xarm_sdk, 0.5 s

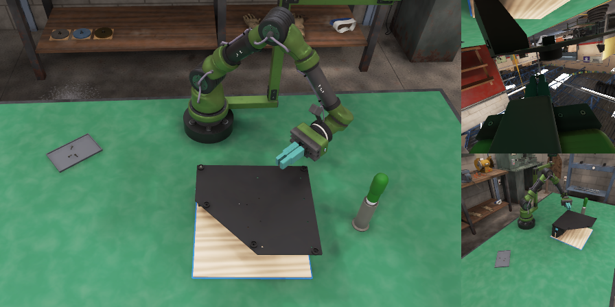R 337 180 189, 56 -81 -14, 82 57 0, 6. Camera 1041 -29 1005, -67 7 -74, 8 100 3
arm.set_servo_cartesian([336.7, 179.8, 189.3, 178.5, 81.8, 123.2])
arm.set_gripper_position(55)

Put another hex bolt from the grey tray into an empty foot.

arm.set_servo_cartesian([320.5, 276.2, 168.6, -1.0, 89.2, -27.2])
arm.set_gripper_position(1)
